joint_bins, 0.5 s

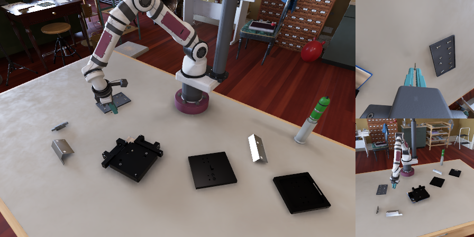R joints 23 41 102 -35 60 13, 311 -198 65, -28 -16 -95, -57 -77 30, 6. Camera 693 424 652, -59 -43 -68, -60 80 1

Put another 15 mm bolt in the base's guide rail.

66 143 119 75 167 77 0
